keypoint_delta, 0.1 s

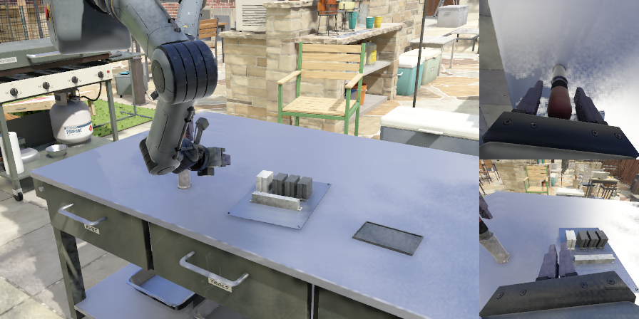R -57 449 1169, 46 38 80, 89 -21 -41, 9. L -198 440 1338, 0 100 1, 70 0 72, 62. Base. Camera 601, -1 36 93, 100 3 0

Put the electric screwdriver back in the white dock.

R500500500496501502504499498 L499477500 B500500500
